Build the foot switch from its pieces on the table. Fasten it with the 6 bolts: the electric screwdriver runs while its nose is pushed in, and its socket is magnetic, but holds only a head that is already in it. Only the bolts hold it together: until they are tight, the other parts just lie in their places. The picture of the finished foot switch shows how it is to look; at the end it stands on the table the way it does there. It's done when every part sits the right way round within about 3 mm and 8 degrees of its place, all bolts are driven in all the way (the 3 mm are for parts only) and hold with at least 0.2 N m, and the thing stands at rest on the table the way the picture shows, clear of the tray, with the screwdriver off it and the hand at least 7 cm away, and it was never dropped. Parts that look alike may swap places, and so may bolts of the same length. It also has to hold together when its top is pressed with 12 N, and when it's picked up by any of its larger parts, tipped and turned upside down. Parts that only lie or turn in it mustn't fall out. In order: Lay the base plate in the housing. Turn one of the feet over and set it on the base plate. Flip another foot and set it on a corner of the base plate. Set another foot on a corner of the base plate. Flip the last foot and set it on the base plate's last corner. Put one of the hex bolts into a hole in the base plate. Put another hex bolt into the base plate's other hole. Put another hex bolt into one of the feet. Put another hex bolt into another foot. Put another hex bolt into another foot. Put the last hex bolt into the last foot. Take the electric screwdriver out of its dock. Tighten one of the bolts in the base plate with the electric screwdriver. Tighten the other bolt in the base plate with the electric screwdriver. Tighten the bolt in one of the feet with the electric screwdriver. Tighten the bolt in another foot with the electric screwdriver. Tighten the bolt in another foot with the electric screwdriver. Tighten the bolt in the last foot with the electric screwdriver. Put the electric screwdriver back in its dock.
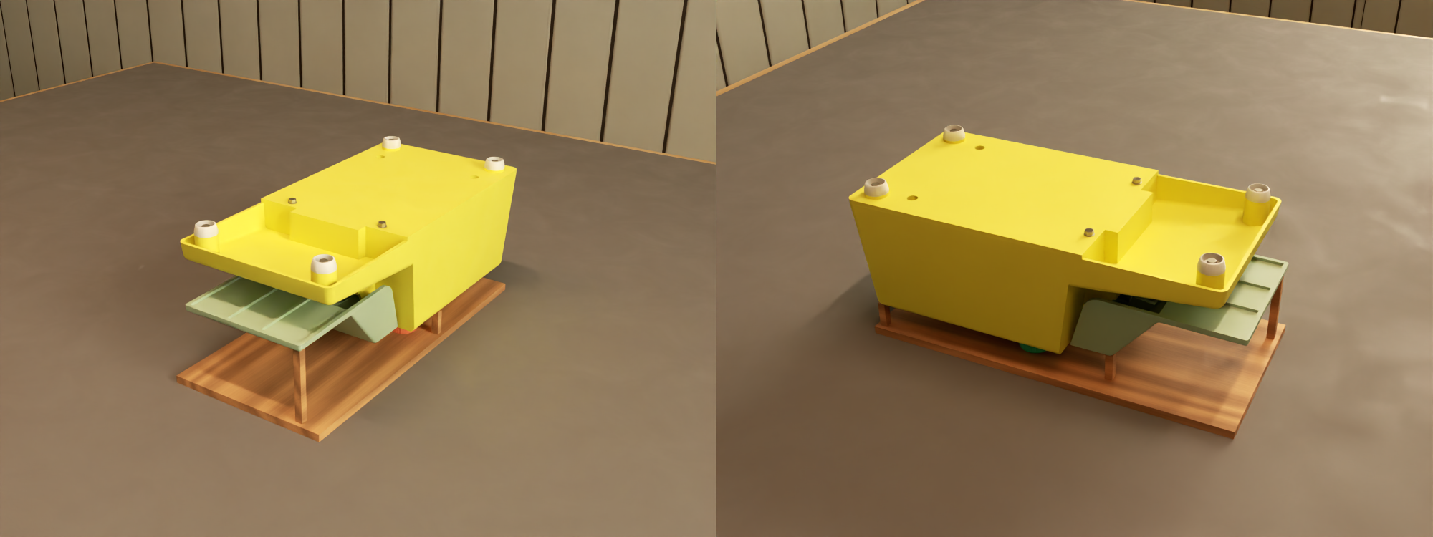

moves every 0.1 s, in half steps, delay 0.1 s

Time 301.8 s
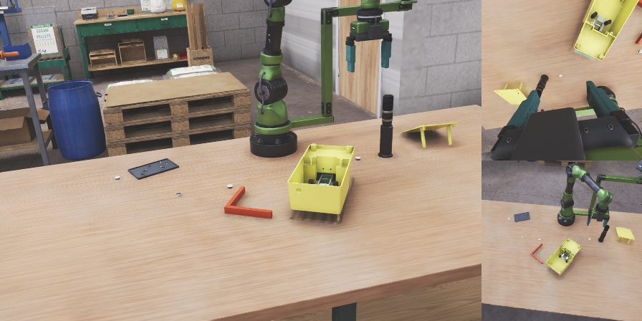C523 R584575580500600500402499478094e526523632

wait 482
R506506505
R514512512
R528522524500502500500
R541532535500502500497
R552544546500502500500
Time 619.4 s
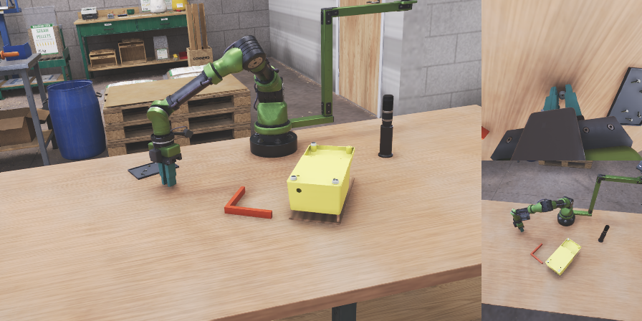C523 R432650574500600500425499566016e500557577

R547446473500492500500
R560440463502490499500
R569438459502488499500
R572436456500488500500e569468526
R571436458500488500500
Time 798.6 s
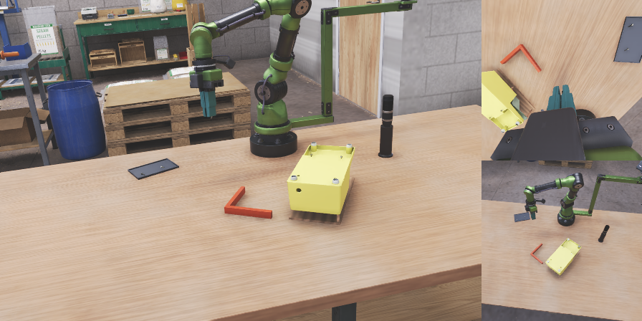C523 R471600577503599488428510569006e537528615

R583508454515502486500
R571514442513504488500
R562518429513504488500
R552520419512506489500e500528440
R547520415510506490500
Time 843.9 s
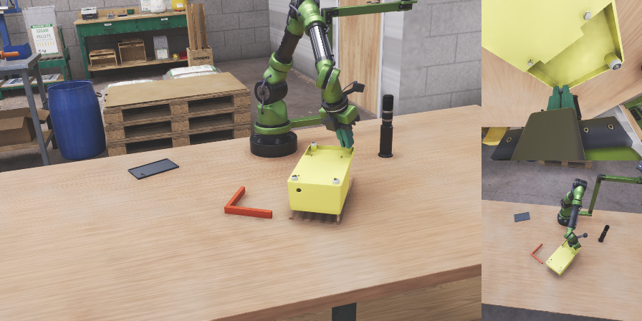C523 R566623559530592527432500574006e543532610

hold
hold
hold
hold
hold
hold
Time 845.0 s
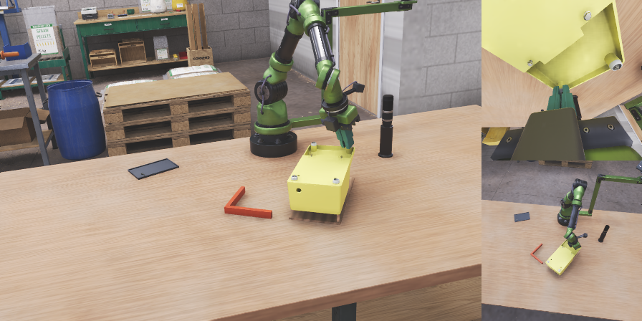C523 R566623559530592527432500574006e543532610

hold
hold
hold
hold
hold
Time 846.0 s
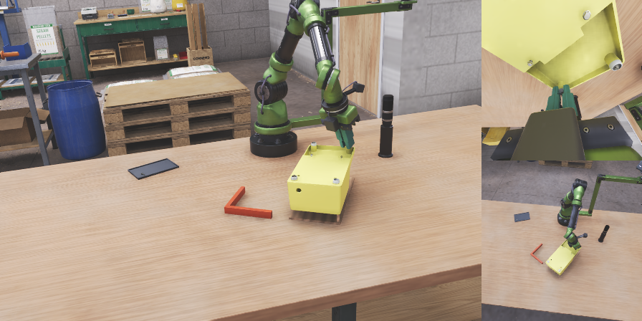C523 R566623559530592527432500574011e543532610

hold
hold
hold
hold
hold
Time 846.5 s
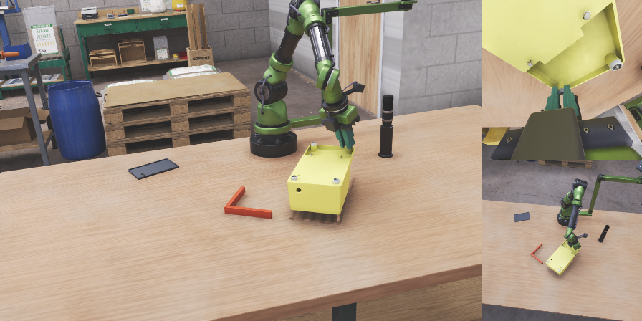C523 R566623559530592527432500574011e543532610

hold
hold
hold
hold
hold
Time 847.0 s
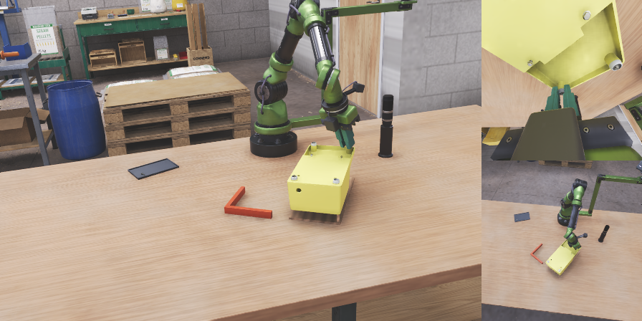C523 R566623559530592527432500574011e543532610

hold
hold
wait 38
R500498500
R500492500
R494486499500498500500
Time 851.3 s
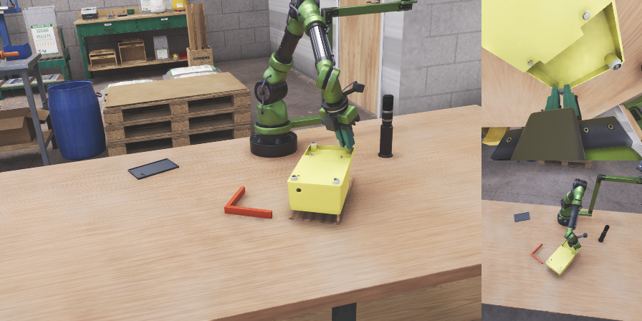C523 R566623559529592527432500574011e543532610

R485482496497496500500
R468484491494490499500
R448488487492484499500
R428492481490478497504
R412498476488472497500
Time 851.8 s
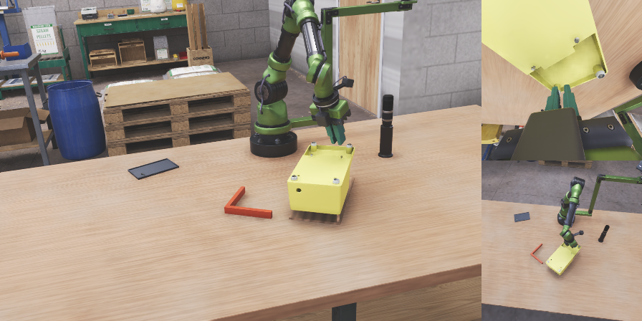C523 R557619557528593526426504567011e539531611

R403504470486468498500
R400506470486468498500
R400506472486468498500
R399504475486466498500
R399502478487466500500
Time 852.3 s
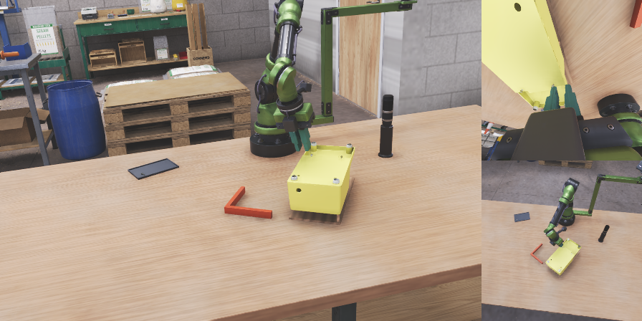C523 R530620549524595522410513541015e532531606

R399500485487468500500
R400496492487470500500e475504486
R397490499488470501500
R398488506488468501500
R397488509488468501500
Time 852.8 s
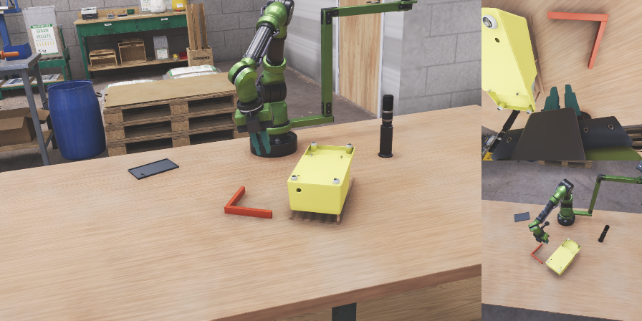C523 R503619547519597517402517511015e524532601

R398490511491470502505
R400496517491470502500
R402502523491468502500
R403506527491470502500
R404510532491470502503
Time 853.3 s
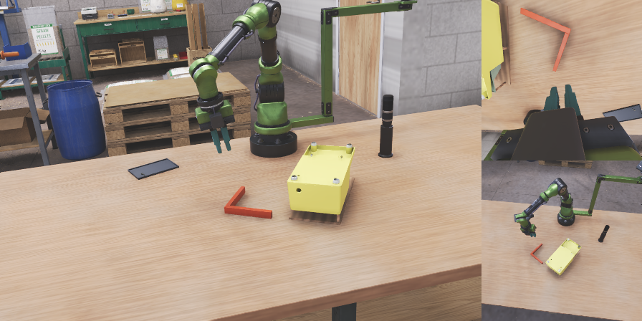C523 R475618551514598514403516481019e514533600

R403512534491470502500
R406514538491470502500
R409518542492470503500
R415524546492470503500
R419528552492470503500
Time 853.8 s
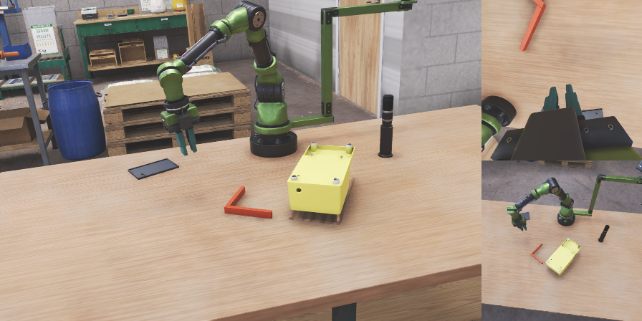C523 R450622562510599509412513454018e502534600

R423530557494472505500
R427532562494472505505
R428534564494472505500e460512507
R429536565495472504500
R429536565495472504503
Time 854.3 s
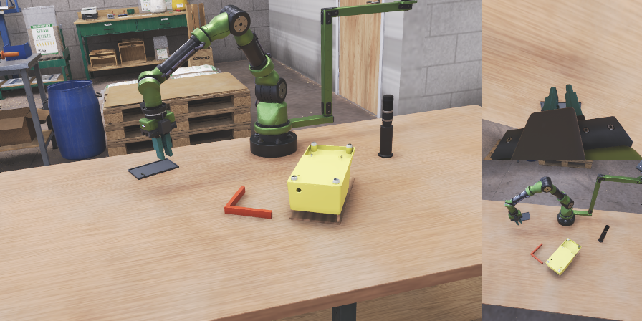C523 R429630578505600505428507431023e491537602

R428536564494472505500
R431538558494472505500e450524510
R436538555496474505500e454530499
R447538549498480504500e462532493
R460536537498486504500e470528490
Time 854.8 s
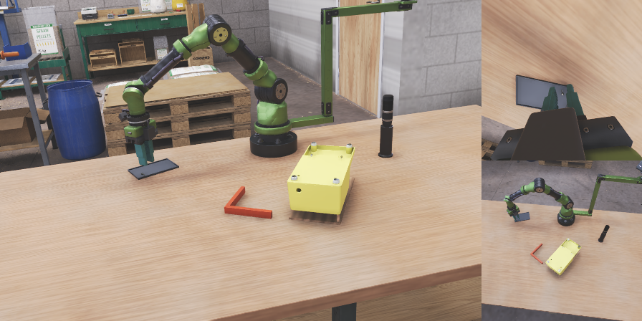C523 R411641594501600502447502415021e477543604

R477530522497490502500e480524490
R488522511498494501500
R495512504
R499506498
hold
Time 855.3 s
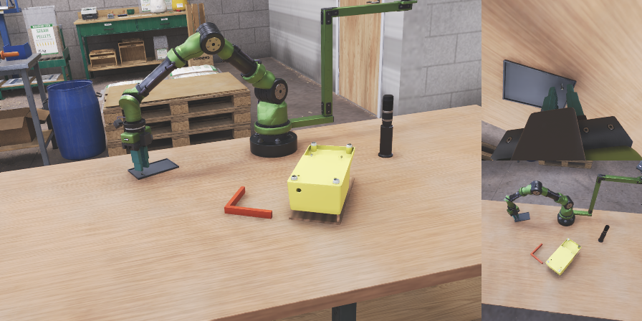C523 R406647599500600500453500412021e472548602

hold
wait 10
R500500500500500500503
R500504500
R500508500500500500497
R501514502500500500497
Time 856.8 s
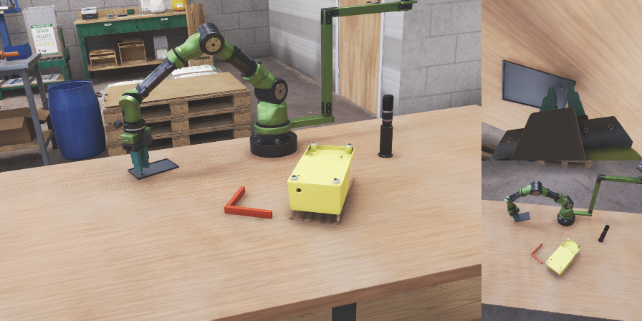C523 R407648599500600500453500412024e472548602

R501516502
R500518500e497510490
R500516500
R500512500500500500497
hold
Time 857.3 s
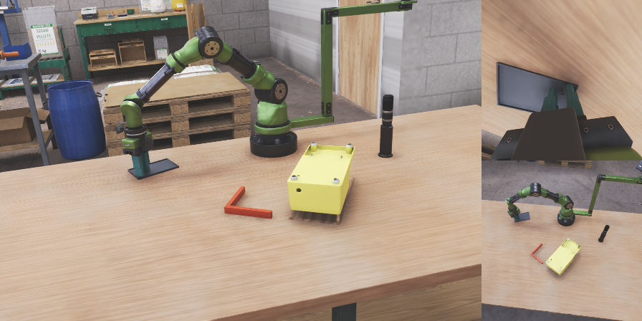C523 R407652599500600500453500412021e471551601

R500506500
R500506500501500502497
hold
R501506502502500499497
hold
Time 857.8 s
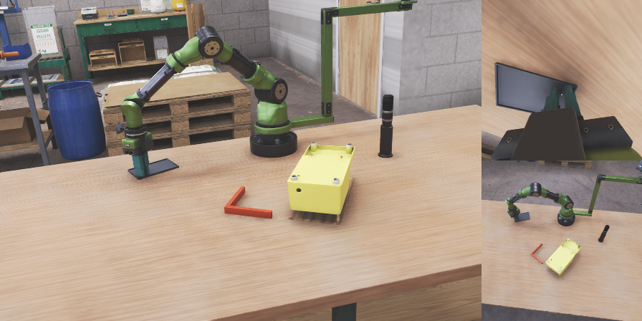C523 R406652598499600500453500412012e471551601

R502506503502500499497
hold
R502506503500500500497
hold
hold
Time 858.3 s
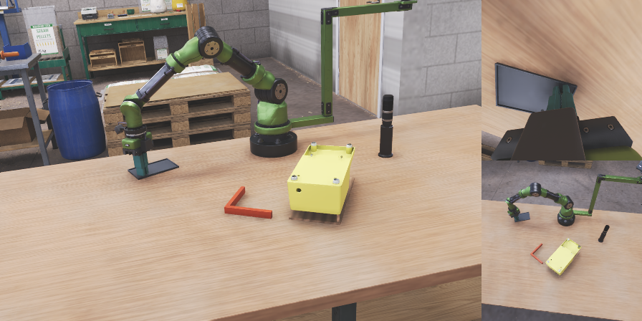C523 R406652598500600500452500412006e471551601

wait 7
R501506502502502499500
R501506502502510499500
R500506503502520499500
R498506501502534499500
R498506501501546502500
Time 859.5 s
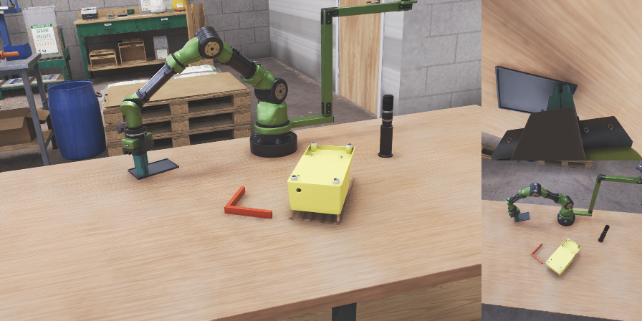C523 R407652598500600500446500416006e471551600

R497506500501556502500
R494506499501564502500
R494504499501566502500
R496504498500566500500e507520472
R496504498500566500507
